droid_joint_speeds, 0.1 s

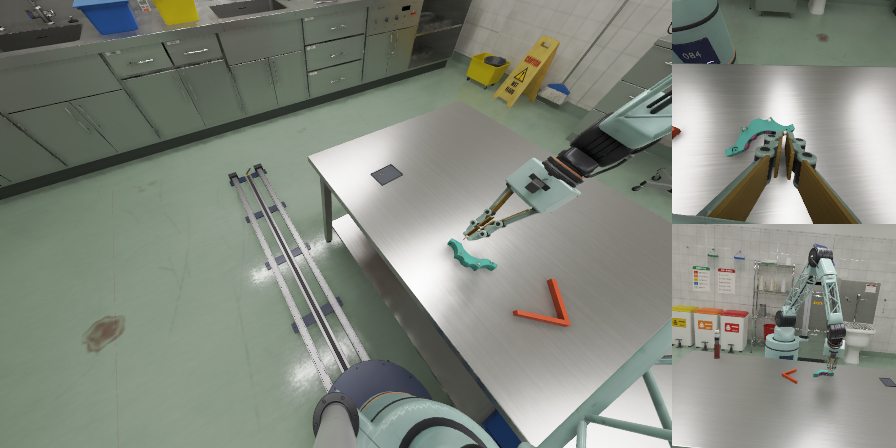R joints -5 38 113 22 54 20, 593 144 71, -39 27 -88, 54 84 2, 6. Torso joints 8. Base. Head 38 56. Camera 36 254 666, 44 35 -83, 62 -79 0

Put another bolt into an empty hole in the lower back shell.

[0.00, -0.01, 0.08, 0.02, -0.06, -0.03, 0.97, 0.000, 0.000, 0.000, 0.00, 0.00, 0.00]
